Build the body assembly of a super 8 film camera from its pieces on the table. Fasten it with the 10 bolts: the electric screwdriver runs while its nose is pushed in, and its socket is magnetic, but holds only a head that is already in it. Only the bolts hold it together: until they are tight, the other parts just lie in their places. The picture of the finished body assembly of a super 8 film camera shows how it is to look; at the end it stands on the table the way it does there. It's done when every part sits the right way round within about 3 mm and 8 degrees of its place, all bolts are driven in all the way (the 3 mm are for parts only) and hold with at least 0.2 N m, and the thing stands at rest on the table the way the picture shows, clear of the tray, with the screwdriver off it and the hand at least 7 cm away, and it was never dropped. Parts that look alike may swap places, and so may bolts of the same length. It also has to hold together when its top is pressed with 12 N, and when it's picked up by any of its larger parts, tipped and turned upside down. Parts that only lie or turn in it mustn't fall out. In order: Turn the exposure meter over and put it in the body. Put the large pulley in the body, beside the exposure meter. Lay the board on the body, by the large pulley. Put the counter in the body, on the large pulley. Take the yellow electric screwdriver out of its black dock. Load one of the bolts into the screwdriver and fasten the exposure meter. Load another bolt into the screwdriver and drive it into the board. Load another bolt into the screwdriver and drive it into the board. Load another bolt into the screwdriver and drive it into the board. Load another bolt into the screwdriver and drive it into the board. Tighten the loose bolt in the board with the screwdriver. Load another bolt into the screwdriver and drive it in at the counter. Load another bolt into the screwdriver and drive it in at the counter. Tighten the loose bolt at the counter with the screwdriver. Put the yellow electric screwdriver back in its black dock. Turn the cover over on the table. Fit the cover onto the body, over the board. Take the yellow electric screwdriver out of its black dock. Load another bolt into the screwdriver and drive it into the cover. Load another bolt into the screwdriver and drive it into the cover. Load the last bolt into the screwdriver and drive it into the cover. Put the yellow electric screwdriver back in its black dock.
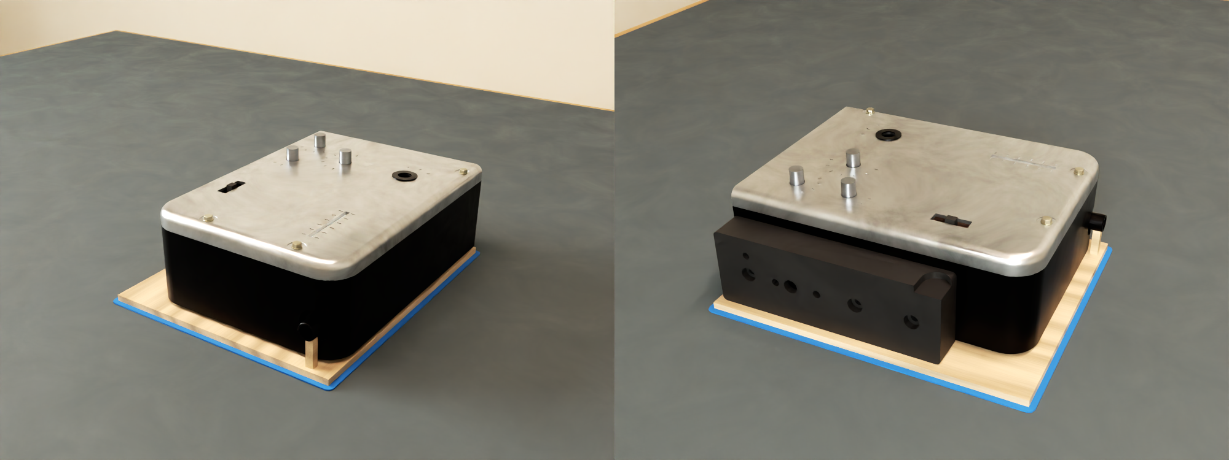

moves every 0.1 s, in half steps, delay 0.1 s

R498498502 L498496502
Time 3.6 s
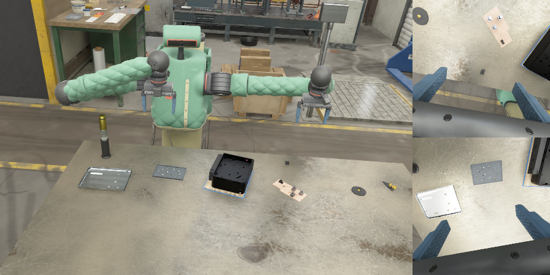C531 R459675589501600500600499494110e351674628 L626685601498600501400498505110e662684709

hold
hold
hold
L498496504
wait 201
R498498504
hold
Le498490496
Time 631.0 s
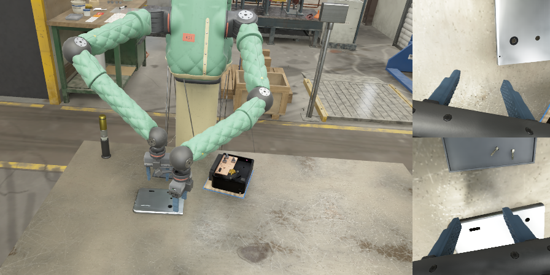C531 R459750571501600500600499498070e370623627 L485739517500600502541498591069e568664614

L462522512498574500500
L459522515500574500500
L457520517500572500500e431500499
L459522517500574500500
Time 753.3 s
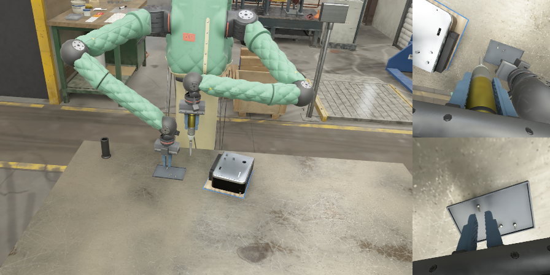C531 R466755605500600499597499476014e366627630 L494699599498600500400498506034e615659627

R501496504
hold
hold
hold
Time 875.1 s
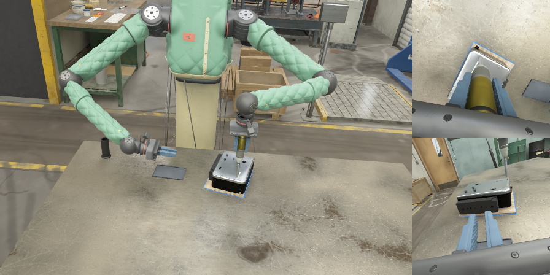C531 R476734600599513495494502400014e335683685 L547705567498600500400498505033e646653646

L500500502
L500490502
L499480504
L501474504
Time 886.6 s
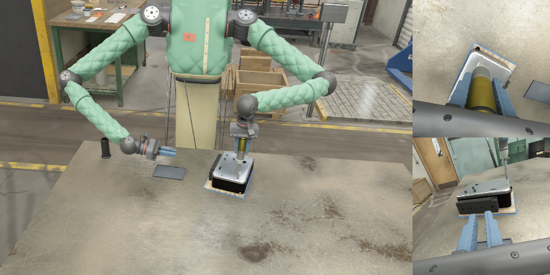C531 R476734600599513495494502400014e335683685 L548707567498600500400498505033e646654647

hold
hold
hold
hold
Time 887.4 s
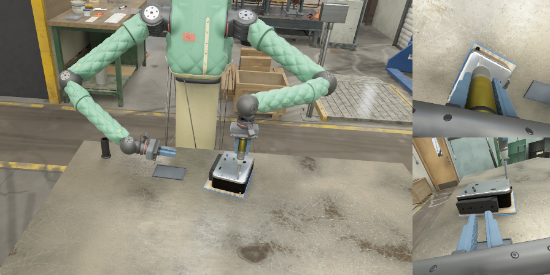C531 R476734600599513495494502400014e335683685 L548707567498600500400498505033e646655647

hold
L501506504
hold
hold
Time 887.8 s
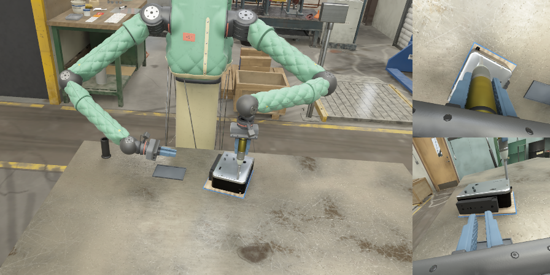C531 R476734600599513495494502400014e335683685 L548708567498600500400498505033e646655647

hold
L501506504
hold
hold
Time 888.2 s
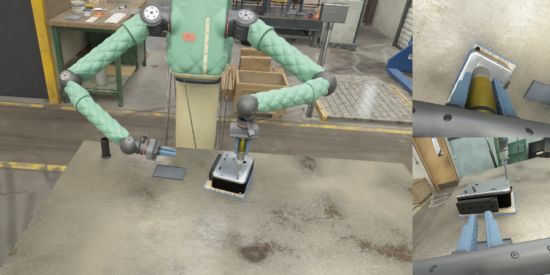C531 R476734600599513495494502400014e335683685 L548708567498600500400498505033e646655647

hold
L501506504
L501506504
hold
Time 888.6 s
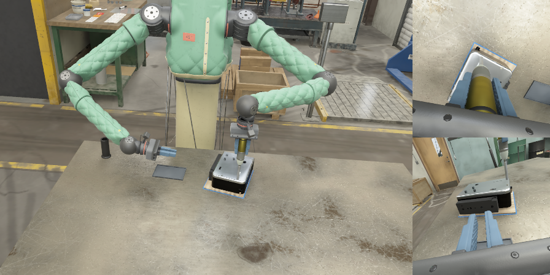C531 R476734600599513495494502400014e335683685 L548708567498600500400498505033e646655647

hold
hold
L501506504
hold
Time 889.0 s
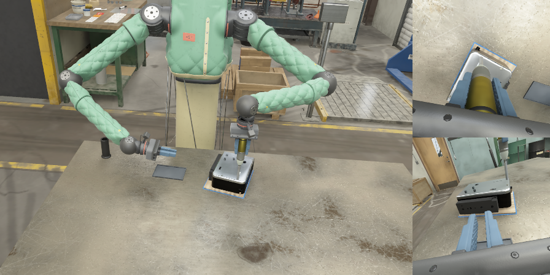C531 R476734600599513495494502400014e335683685 L548708567498600500400498505033e646655647

L501506504
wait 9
L501508506
hold
hold
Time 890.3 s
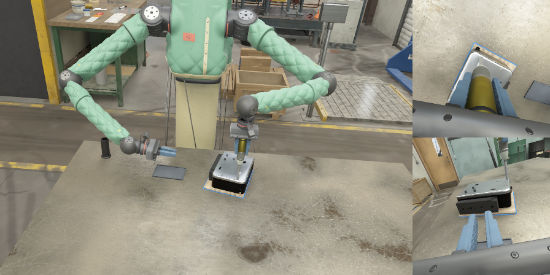C531 R476734600599513495494502400014e335683685 L548708567498600499400498505033e646655647

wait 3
L501506504
L501504504
L501502504
L501496504
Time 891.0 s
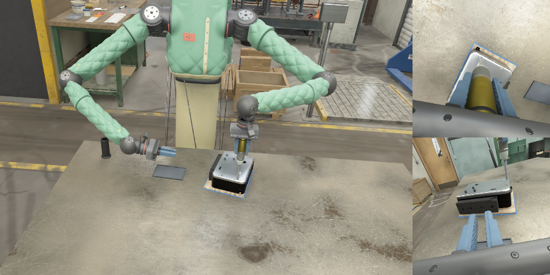C531 R476734600599513495494502400014e335683685 L548708567498600499400498505033e646655647

L501492504
L503490505
L503490505
hold
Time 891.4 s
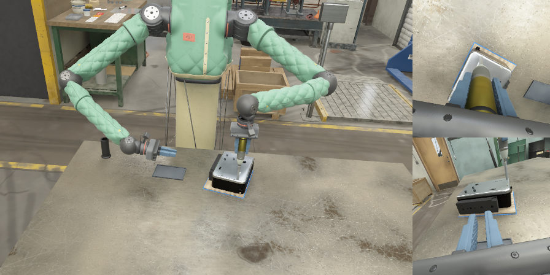C531 R476734600599513495494502400014e335683685 L548707567498600500400498506033e647655647

hold
hold
hold
hold
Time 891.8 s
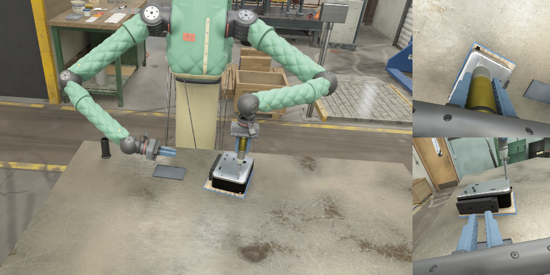C531 R476734600599513495494502400014e335683685 L548706567498600500400498505033e647654648

hold
hold
hold
hold
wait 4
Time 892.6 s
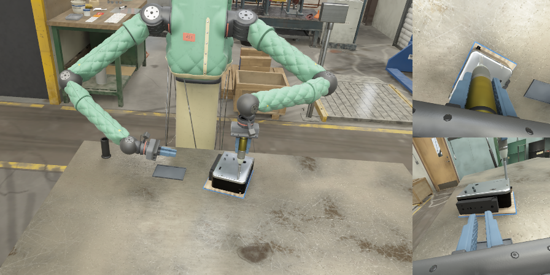C531 R476734600599513495494502400014e335683685 L548706567498600500400498506033e647654647

hold
hold
hold
hold
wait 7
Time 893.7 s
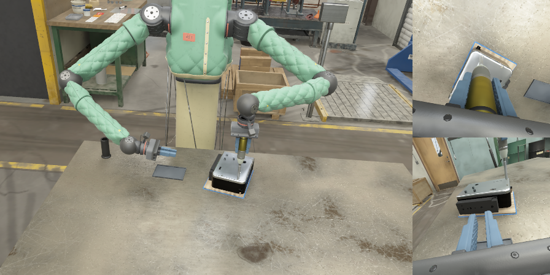C531 R476734600599513495494502400014e335683685 L548706567498600500400498506033e647654647

hold
hold
hold
hold
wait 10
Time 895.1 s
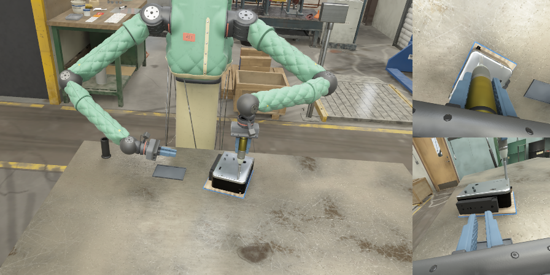C531 R476734600599513495494502400014e335683685 L548706567498600500400498506033e647654647

hold
hold
hold
hold
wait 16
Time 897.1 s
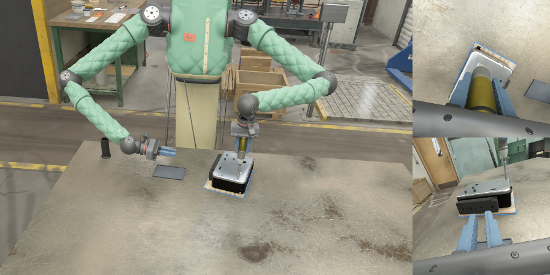C531 R476734600599513495494502400014e335683685 L548706567498600500400498506033e647654647

hold
hold
hold
hold
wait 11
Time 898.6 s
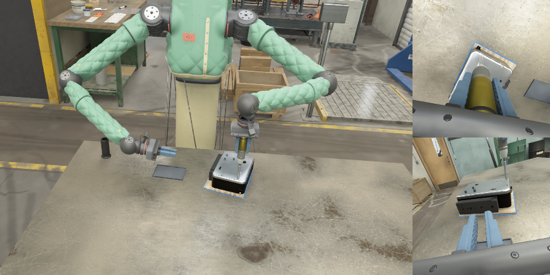C531 R476734600599513495494502400014e335683685 L548706567498600500400498506033e647654647

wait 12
L499494504
L499492504
L498488502
L498482502
L497478504
L499474504
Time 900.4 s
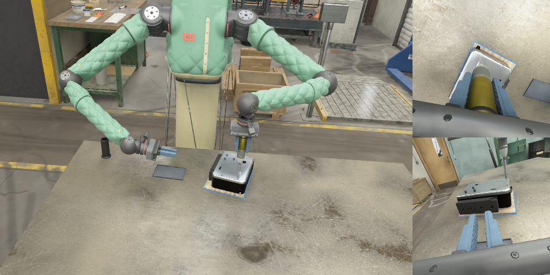C531 R476734600599513495494502400014e335683685 L548705568498600500400498506033e646654647

L500474502
L500478502
L500484502
L500490502
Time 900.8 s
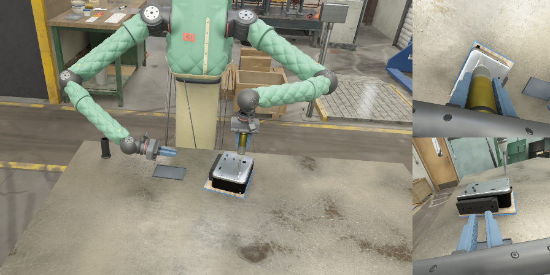C531 R476734600599513495494502400014e335683685 L548701568498600500400498506033e647652647

hold
hold
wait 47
R492496501500500502500 L491492507
R480492497499500506500 L478490511
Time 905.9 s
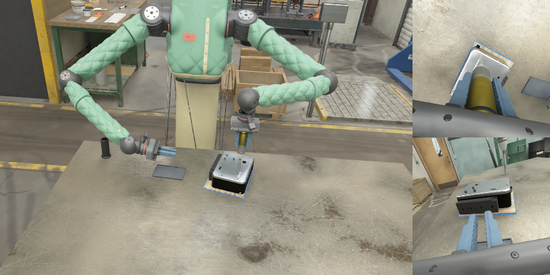C531 R476734600599513495494502400014e335683685 L548700568498600500400498505033e646652646

R461490489500500512500 L456488519
R442488482501500518500 L435486526
R421486475502500527500 L415482535e448510459
R403484472501500531500 L402480540
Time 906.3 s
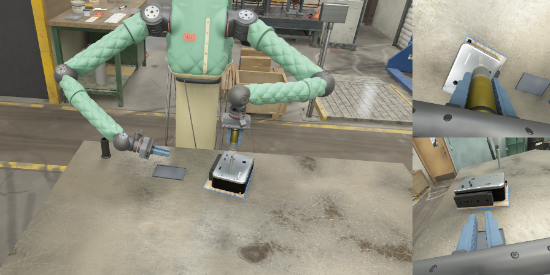C531 R467732597597523494494501400014e331675684 L537699572498600500400498505033e642654643

R395480470501500533500e468410485 L400476542
R395480472503498533500 L400472540
R397478473503498533500 L404476539
R401482473501500533500 L406488539
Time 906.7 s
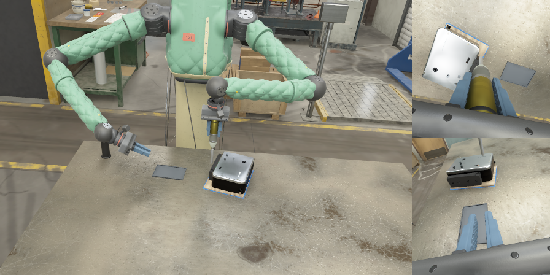C531 R445729590589545495494501400014e322656683 L516694580498600500400498505033e630655634

R397482471500500535500e486434489 L404492541e422514458
R401486473502500535500 L408490539
R401486471503500533500 L406490541
R401486471503500533500 L404490543e413510463
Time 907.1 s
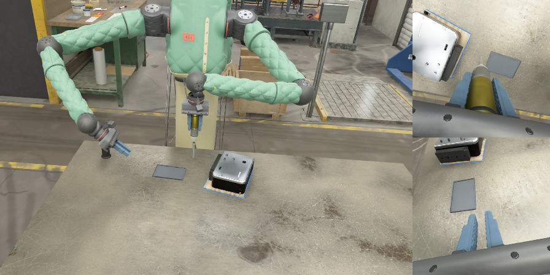C531 R423726584576565496494501400014e317641684 L495693588498600500400498505033e615658626

R402484469500500535500 L401490544e414478455
R404484468500498535500e506464479 L402488542e414468457
R400486469502498535500 L400490542
R399488473503500533500 L402494542
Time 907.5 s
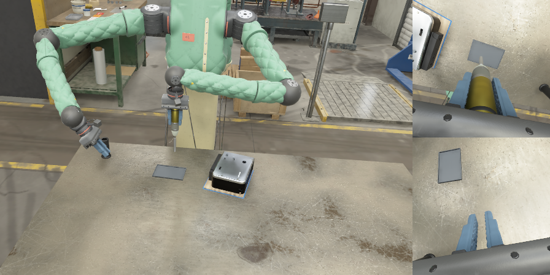C531 R401724577558581497494500400014e315632685 L473692596499600500400499505033e598655618

R393490472502500535500 L400496542e396508477
R392490470502500535500e511476473 L400492540
R393492470500500535500 L400492538e395504484
R397498473500500535500 L405496537
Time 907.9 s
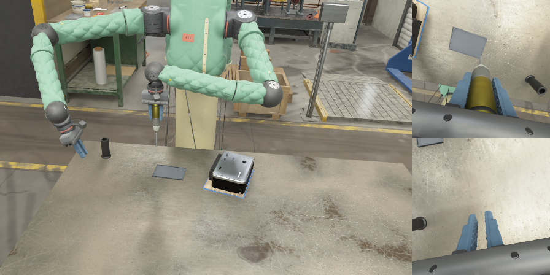C531 R378722570537593498494500400014e315625683 L452692605499600500400499505033e578656613

R397496473502500535500 L404496541
R399500475502500535500 L405508545
R405494476501498533500 L402506542e392506502
R418494480501498529500 L400502538
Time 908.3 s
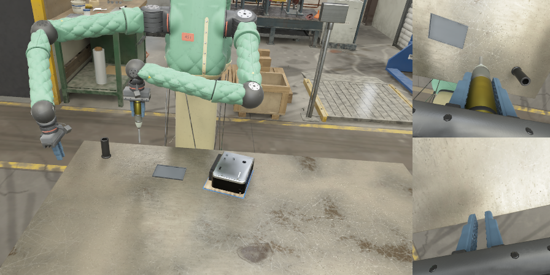C531 R355722564514599499494500400014e316621681 L431693613499600501400499506033e557658612

R440492484501500520500 L398500538
R463494490500500514500 L402502540
R483496495 L401504544e391500518
L403502545
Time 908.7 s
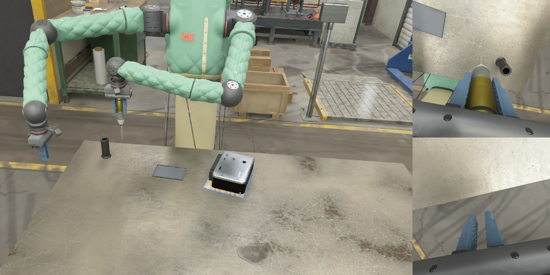C531 R343722560500600499494499400014e318619678 L409695621499600501400499505033e535658614

L412500540
L423502534
L445502523
L465500516
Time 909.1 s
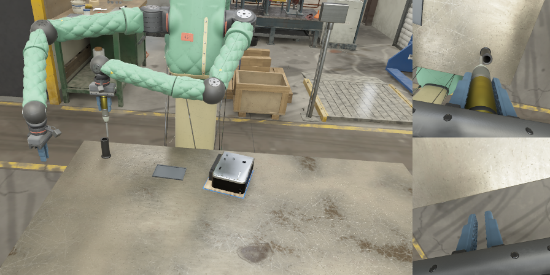C531 R342722560500600499494499400014e318619678 L390696628499600501400499506033e516658618

L487498508
R504496503 L497496504
hold
hold
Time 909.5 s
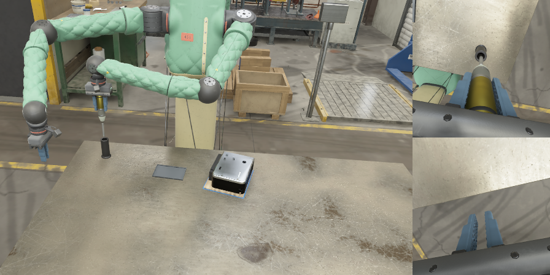C531 R343722560500600499494499400014e318619678 L387697630498600500400498506033e512658620

hold
hold
hold
hold
hold
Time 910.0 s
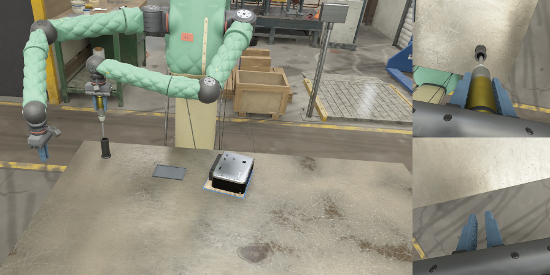C531 R343722560500600499494499400014e318619678 L387697630498600500400498506033e511658620

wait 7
L504496503
L504502503
L502512502
L502524502e491508507
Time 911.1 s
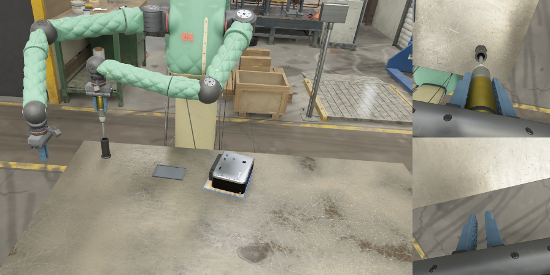C531 R343722560500600499494499400014e318619678 L387698630498600500400498506033e512658620

L502536502
L502548502
L502556502
L502560500
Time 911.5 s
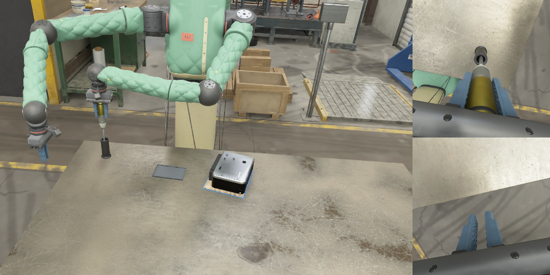C531 R343722560500600499494499400014e318619678 L387708630498600500400498506033e512662621

L502556500e492524513
L506552503500500500500
L506542503
L505530505
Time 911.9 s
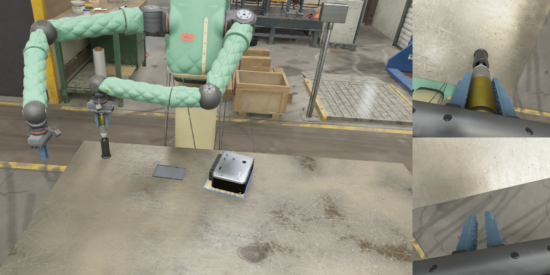C531 R343722560500600499494499400014e318619678 L387721629499600500400499505033e513667623

L503520505
L501510504
L502504502
L503502505
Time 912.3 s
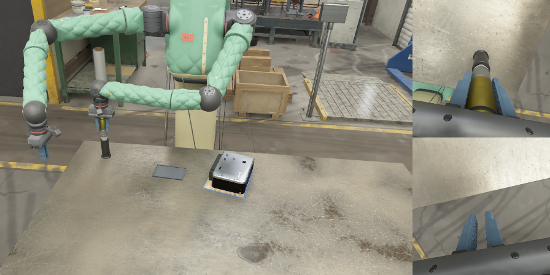C531 R343722560500600499494499400014e318619678 L387725630498600500400498505033e513670624

L503502505
hold
hold
hold
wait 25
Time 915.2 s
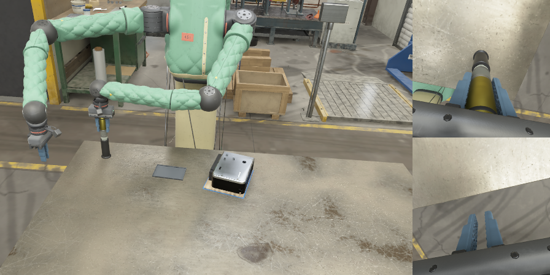C531 R343722560500600499494499400014e318620678 L387725630498600500400498505033e513670625

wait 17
L503500505502500498527
hold
hold
L504500503500500500500
hold
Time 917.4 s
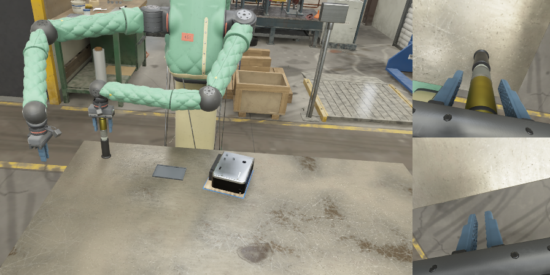C531 R343722560500600499494499400014e318620678 L387725630499600501400499505060e513671625

L502490502
L502478502
L501454504
L501434504e487470492
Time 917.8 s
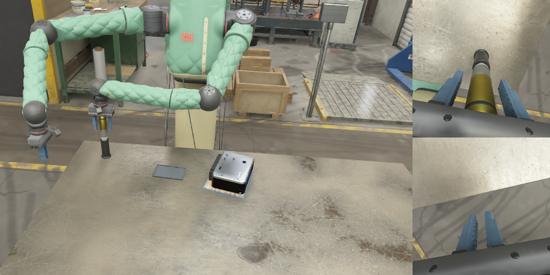C531 R343722560500600499494499400014e318620678 L387723630499600501400499505060e513670624

L506414503
L510400500
L523402496e503458482
L536418492
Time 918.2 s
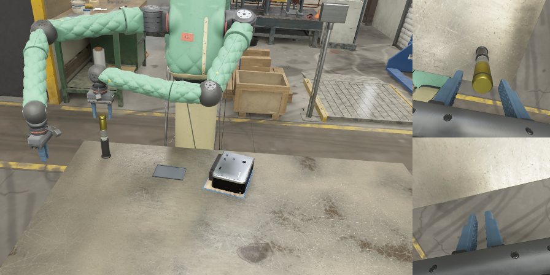C531 R343722560500600499494499400014e318619678 L388705630498600500400498505060e513663621

L557438487
L576454484
L591470479e576464468
L596476473e585450464
